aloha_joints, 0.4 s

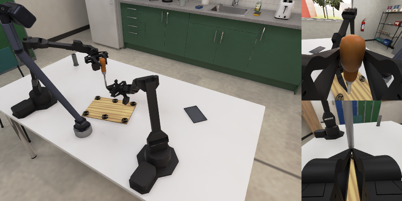R joints 52 22 109 113 46 48, 285 39 897, -9 96 -25, 100 8 -3, 1. L joints 39 7 99 87 71 76, 283 40 1069, -36 -92 -13, -93 36 1, 36. Camera -491 -757 1633, 68 40 -62, 52 -86 0
[0.685, 0.117, 1.732, 1.522, 1.237, 1.330, 0.55, 0.909, 0.387, 1.896, 1.965, 0.797, 0.833, 0.02]

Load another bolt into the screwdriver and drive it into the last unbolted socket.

[0.667, 0.264, 1.526, 1.445, 1.495, 1.367, 0.49, 0.910, 0.387, 1.896, 1.966, 0.797, 0.833, 0.00]
